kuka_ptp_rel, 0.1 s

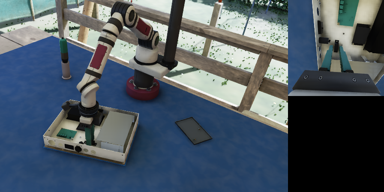R joints -6 48 90 -12 48 -119, 448 50 33, 0 0 -100, -93 -37 0, 21. Camera 969 546 768, -71 -39 -58, -54 84 9

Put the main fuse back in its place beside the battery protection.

PTP_REL {A1 -0.01, A2 0.09, A3 0.08, A4 0.06, A5 -0.19, A6 0.07}
